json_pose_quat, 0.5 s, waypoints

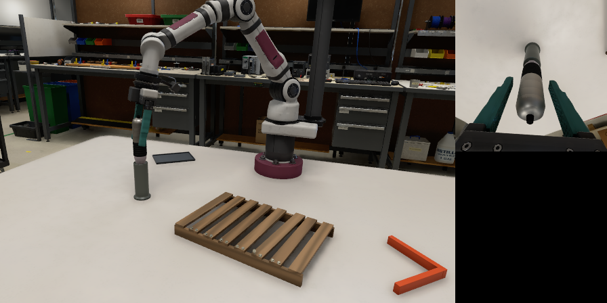R 361 -339 176, 14 -14 -98, 69 73 0, 60. Camera 1126 136 428, -91 -27 -31, -29 96 3
{"arm": {"position": [0.361, -0.339, 0.176], "rotation": [0.092, 0.367, 0.925, -0.039], "gripper": 0.060}}

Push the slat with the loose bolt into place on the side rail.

{"arm": {"position": [0.364, -0.336, 0.266], "rotation": [0.091, 0.353, 0.931, -0.037], "gripper": 0.059}}
